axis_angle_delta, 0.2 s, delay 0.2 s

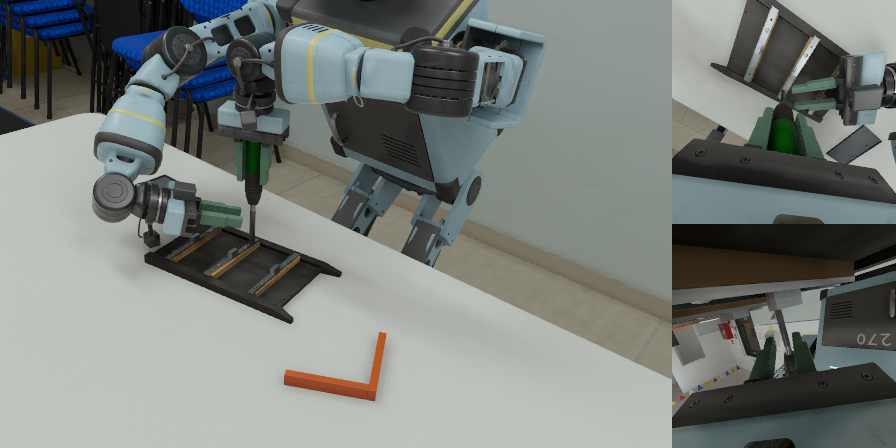R 482 -1 836, -75 62 -21, -64 -77 0, 24. L 461 20 920, 1 1 -100, 43 -90 0, 31. Base. Camera 1242 784 1461, -70 -51 -50, -63 77 8

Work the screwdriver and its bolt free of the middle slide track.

right position: 0.0 0.0 0.0
left position: 0.0 -0.1 0.0; rotation: -0.79 0.61 -0.03 0.8; gripper: 0.0
base: 0.0 0.0 0.0
